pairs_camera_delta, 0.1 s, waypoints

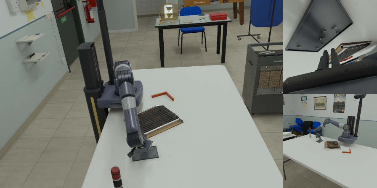R 25 286 1441, 26 27 93, -91 -24 33, 10. Base. Camera 986, -10 -87 -48

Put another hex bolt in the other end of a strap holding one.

position x=+5 y=+12 z=-7 rotation rx=-2.8 ry=-5.7 rz=-11.5 | base forward=+0 left=+1 turn_left=+0.0
